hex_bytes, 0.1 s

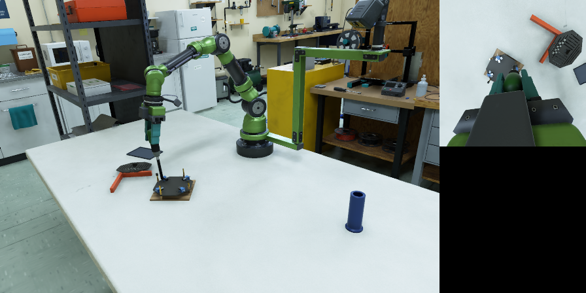R -266 391 1048, -15 98 -12, -60 0 80, 37. Camera 590, -2 38 92, 100 6 0

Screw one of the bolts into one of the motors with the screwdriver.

8007FC80D800800800FFF
